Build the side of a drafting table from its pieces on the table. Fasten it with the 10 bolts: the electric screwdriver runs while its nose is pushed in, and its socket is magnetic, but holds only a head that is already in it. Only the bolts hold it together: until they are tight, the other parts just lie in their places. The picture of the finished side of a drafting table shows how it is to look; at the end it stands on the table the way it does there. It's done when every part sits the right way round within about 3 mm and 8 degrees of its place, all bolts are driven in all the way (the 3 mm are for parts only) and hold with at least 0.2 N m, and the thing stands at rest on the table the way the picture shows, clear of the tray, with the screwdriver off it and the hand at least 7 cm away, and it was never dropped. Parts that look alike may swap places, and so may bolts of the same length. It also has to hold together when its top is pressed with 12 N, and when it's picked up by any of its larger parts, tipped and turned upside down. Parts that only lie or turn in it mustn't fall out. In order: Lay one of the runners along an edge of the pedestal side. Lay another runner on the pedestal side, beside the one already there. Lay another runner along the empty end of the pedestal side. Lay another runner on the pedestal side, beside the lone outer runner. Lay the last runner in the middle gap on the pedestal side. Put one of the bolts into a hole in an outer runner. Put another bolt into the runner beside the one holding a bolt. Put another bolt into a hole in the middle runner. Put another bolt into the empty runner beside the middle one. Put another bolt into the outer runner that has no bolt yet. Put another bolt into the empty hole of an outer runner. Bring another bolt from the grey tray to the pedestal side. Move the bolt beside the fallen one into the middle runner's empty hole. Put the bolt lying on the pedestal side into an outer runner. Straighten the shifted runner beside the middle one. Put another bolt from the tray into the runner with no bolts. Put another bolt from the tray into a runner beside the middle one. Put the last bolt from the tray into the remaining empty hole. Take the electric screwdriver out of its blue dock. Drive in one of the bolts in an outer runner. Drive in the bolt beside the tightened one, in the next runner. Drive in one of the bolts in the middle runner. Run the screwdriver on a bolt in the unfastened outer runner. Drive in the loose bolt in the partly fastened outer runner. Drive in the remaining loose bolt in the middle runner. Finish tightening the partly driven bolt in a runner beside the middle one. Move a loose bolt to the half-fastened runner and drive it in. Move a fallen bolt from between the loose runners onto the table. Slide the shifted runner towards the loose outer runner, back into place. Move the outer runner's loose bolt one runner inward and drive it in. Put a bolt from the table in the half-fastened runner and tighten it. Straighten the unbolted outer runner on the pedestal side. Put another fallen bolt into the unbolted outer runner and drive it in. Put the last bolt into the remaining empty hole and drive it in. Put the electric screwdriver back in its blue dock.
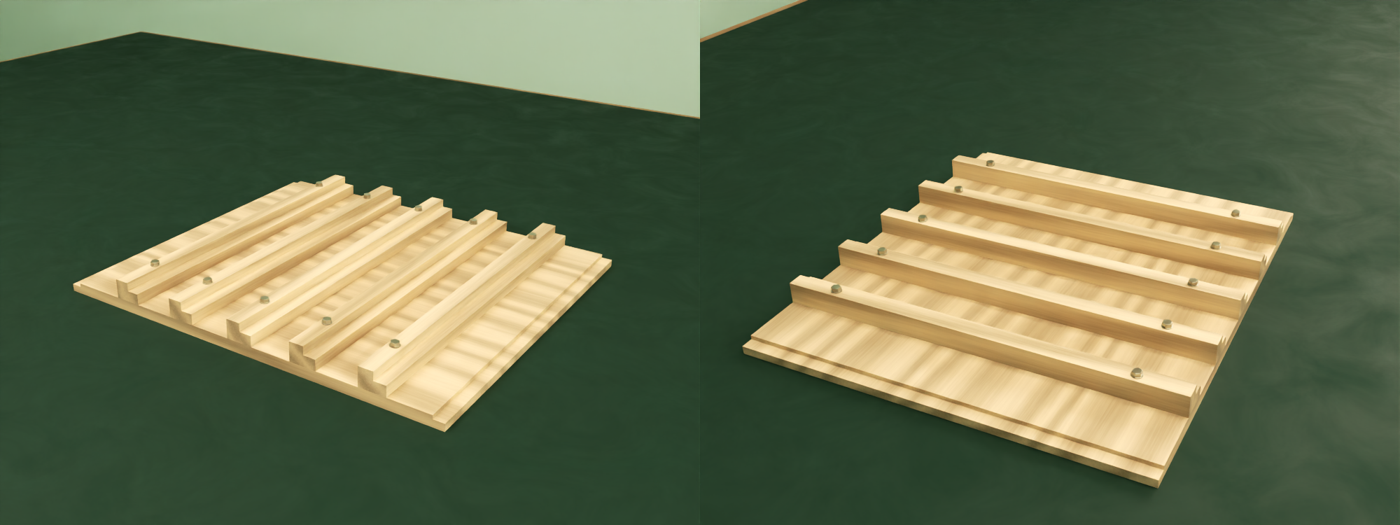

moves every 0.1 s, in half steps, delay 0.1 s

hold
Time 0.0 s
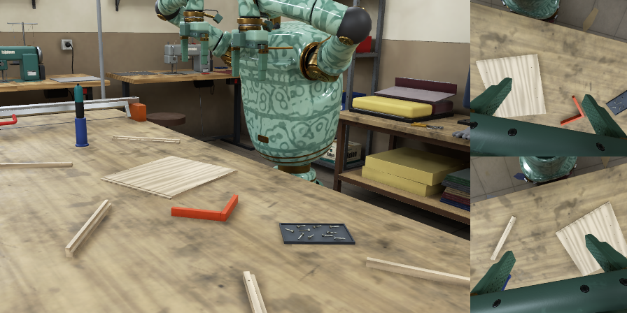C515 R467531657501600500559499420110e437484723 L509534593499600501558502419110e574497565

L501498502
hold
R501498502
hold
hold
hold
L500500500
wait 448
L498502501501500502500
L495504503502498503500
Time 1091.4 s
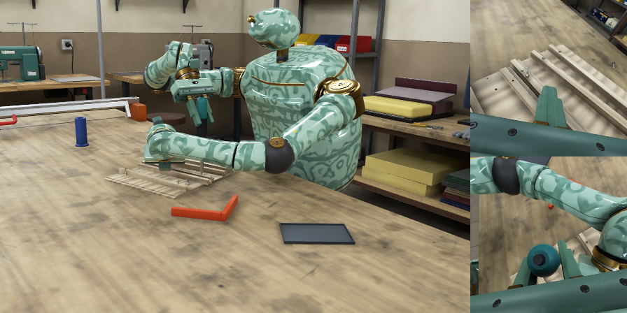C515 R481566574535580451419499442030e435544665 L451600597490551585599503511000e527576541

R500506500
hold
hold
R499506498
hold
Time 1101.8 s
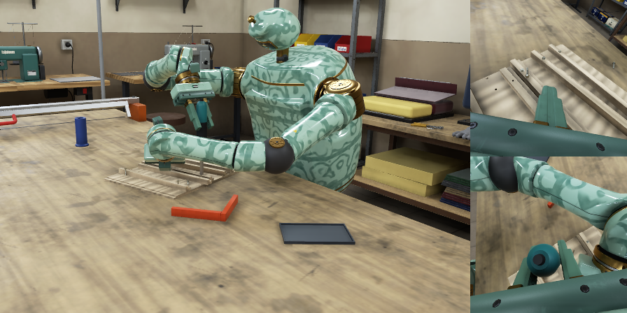C515 R481568574535580450419499442030e434543666 L451600597489551585599503511000e527576541

hold
hold
hold
hold
hold
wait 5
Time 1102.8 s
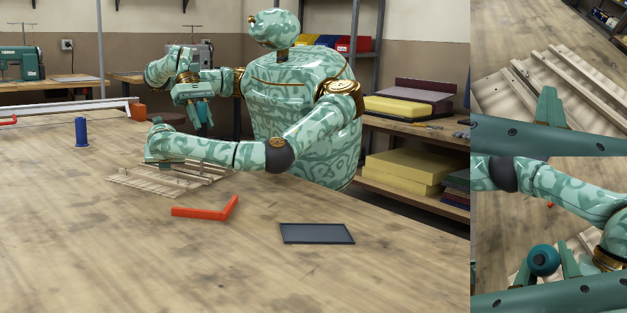C515 R481568574535580450419499442030e434543666 L451600597489551585599503511000e527576541

hold
hold
hold
hold
hold
hold
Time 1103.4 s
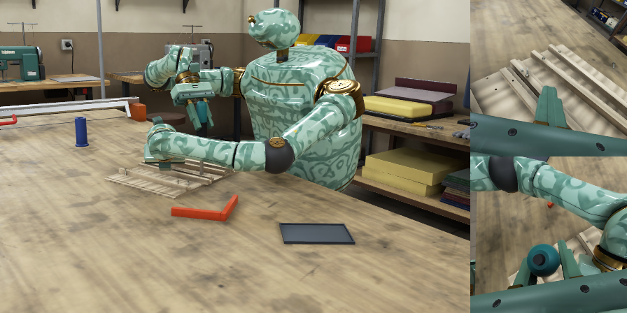C515 R481568574535580450419499442030e434543666 L451600597489551585599503511000e527576541

hold
hold
hold
hold
hold
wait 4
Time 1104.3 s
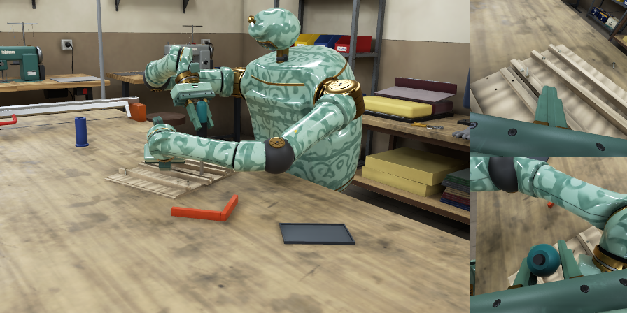C515 R481568574535580450419499442030e434543666 L451600597489551585599503511000e527576541

hold
hold
hold
hold
hold
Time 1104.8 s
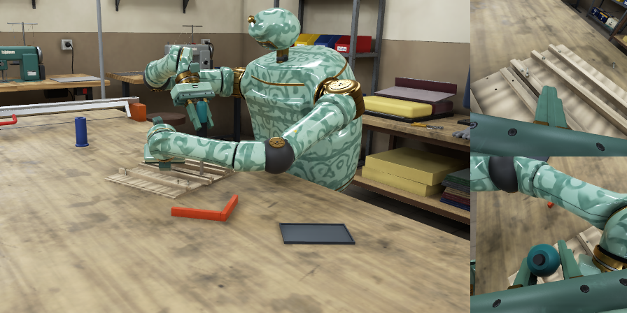C515 R481568574535580450419499442030e434543666 L451600597489551585599503511000e527576541

hold
hold
hold
hold
hold
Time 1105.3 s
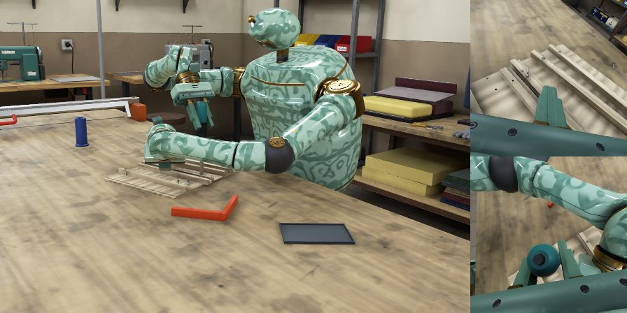C515 R481568574535580450419499442030e434543666 L451600597489551585599503511000e527576541

hold
hold
hold
hold
hold
hold
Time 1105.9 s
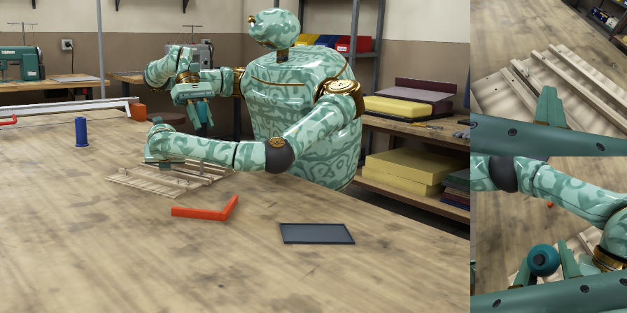C515 R481568574535580450419499442030e434543666 L451600597489551585599503511000e527576541

hold
hold
hold
hold
hold
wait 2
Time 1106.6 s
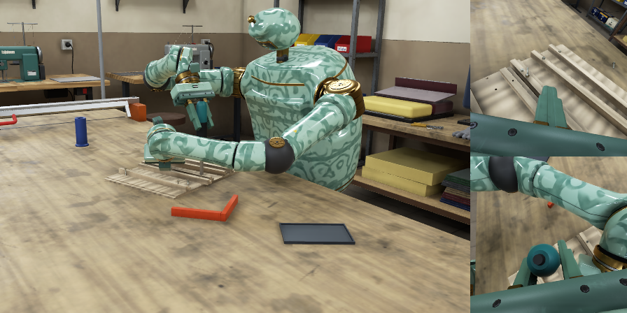C515 R481568574535580450419499442030e434543666 L451600597489551585599503511000e527576541

hold
hold
hold
hold
hold
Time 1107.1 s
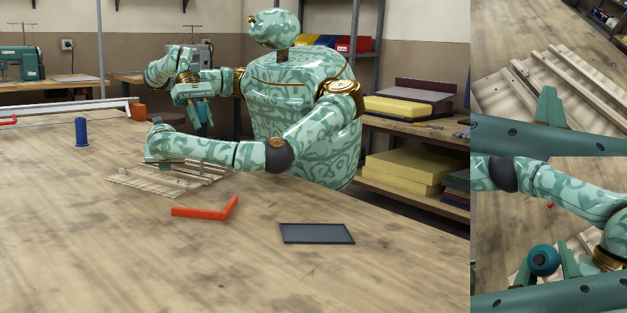C515 R481568574535580450419499442030e434543666 L451600597489551585599503511000e527576541

hold
hold
hold
hold
hold
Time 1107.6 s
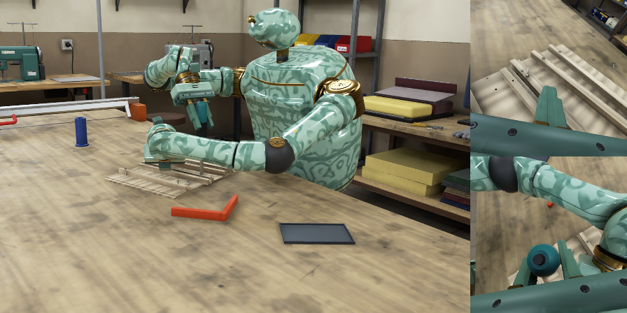C515 R481568574535580450419499442030e434543666 L451600597489551585599503511000e527576541

hold
hold
hold
R500504500
R500500500
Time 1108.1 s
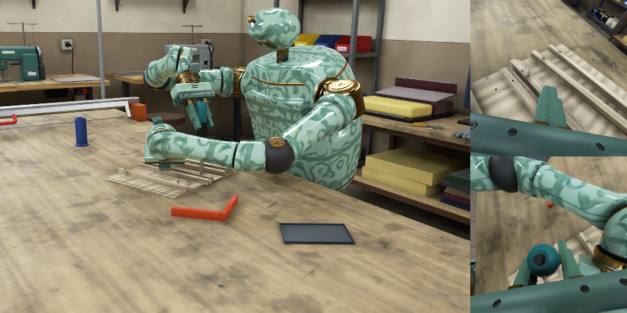C515 R481568574535580450419499442030e434543666 L451600597489551585599503511000e527576541

R500492500
R500484500
R500470500
R500460500
R496456505 L501512502
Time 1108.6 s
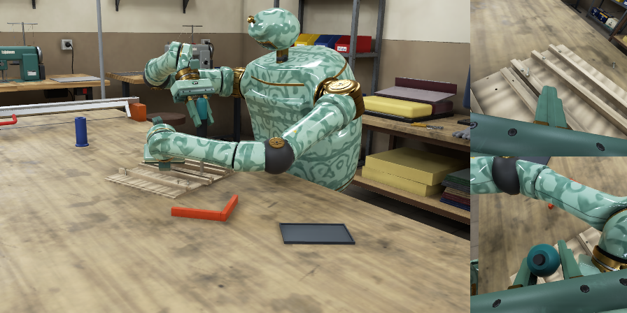C515 R481565574535580451419499442030e434541665 L451600597489551585599503511000e527576541

R488454515 L501506502
R473460532 L501494502
R459472554 L500476500
R447482572 L501458502
R441488581 L501448502
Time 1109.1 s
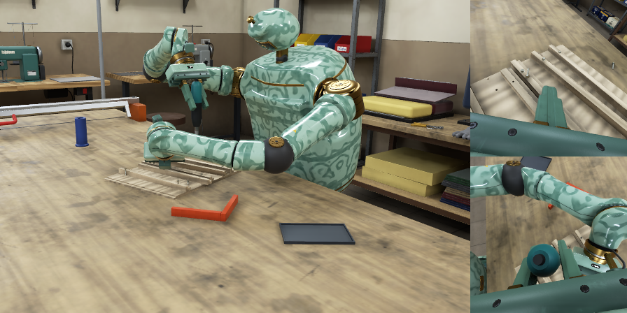C515 R476555580535580451419499442030e433536672 L451598597490553584599502511000e527575541

R438492583 L501452502
R438492583 L501468502
R437492586 L501484502
R437492586
R437492586
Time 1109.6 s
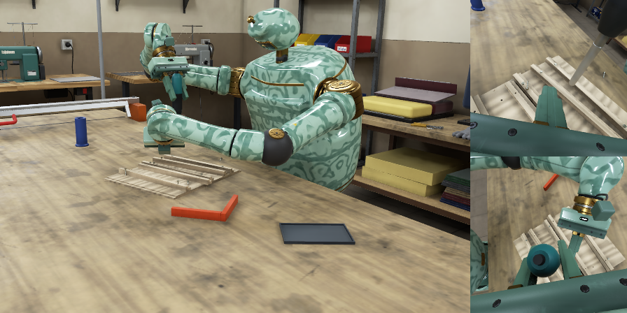C515 R459552602535579450419499442030e431538695 L451589597490553584599502511000e526570540

R438492583
R435494582 L506500501498496497500e503508498
R434496581 L516500502490490492500
R435498580 L528502503480482485515
R439498575 L543502503469470475500
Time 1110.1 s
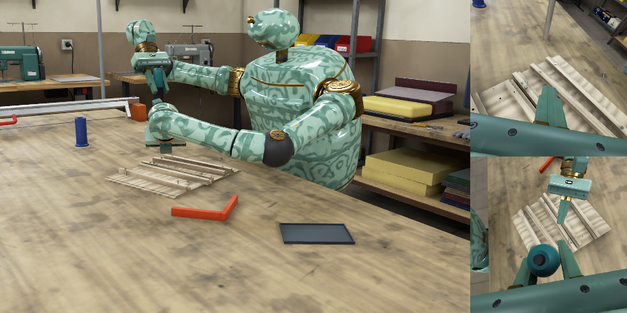C515 R442551623535579450419499442030e434540715 L452589597488556582599500514000e527571539

R455502552 L552502501463460470515
R480510513 L556502501461454471500
R508516473 L558502500462450475500
R535516441 L558500500461446478500
R551514425e484498451 L558500500463446481500e500456493
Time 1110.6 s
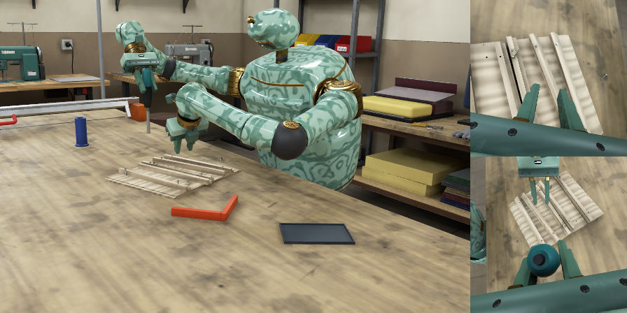C515 R434553631535580451419499442030e436541720 L465589597479582554586488550029e534563531

R556514422 L556498501465446487500
R548510432 L549498501471452493500
R534506451 L534498501479464495500
R522502471 L522498500488478496500
R509500489
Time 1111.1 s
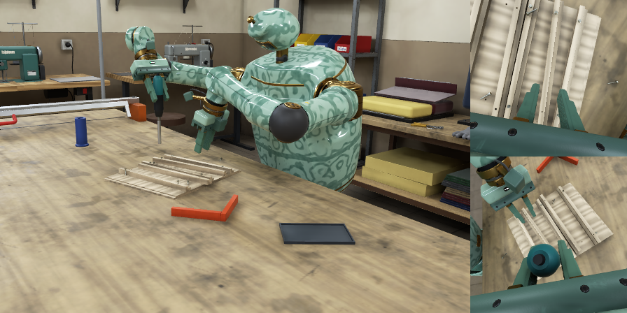C515 R446556614535580451419499441030e432541707 L479589598472594518554500584029e533552530

L504500502497498499500
R500498500 L501500502
hold
hold
hold
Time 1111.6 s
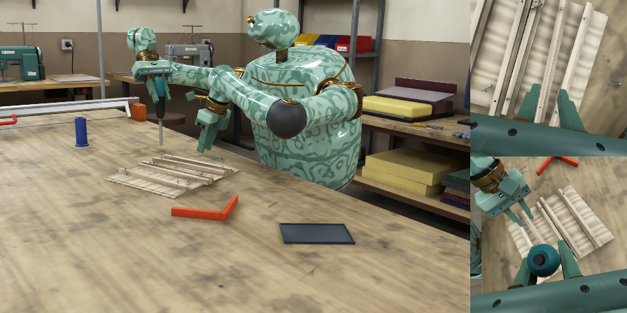C515 R446557612535580451419499442030e431541706 L480589598472595514551502586029e532551531

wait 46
L501502502
L503510501
L503520501
L503532501
L501540502500500500503
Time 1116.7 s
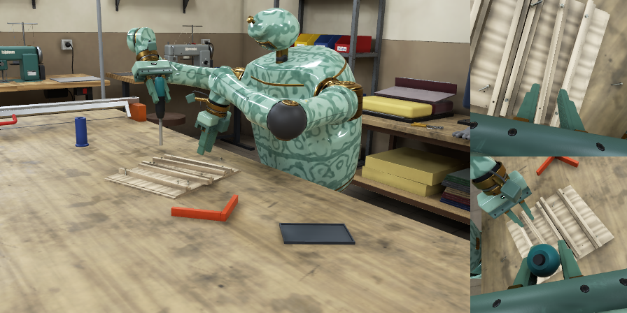C515 R446557612535580451419499442030e431541706 L480591598472595514551502586029e532552530

L500540500
L500534500
L503526501500498500496
L503520501500498500495
L501514502500500500500
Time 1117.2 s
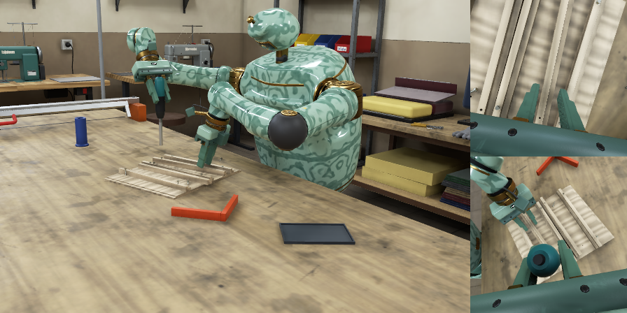C515 R446557612535580451419499442030e431541706 L480601598473595514550502586028e533558530

L501512502
hold
L502502499
hold
hold
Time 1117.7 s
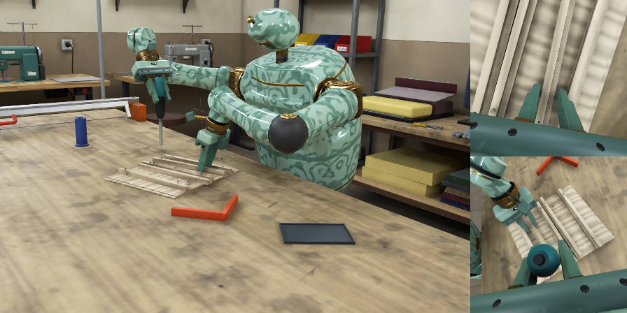C515 R446557612535580451419499442030e431541706 L480603598473595514550502586027e533560530

hold
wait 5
L501500502500500500496
hold
L501498502500500500496
hold
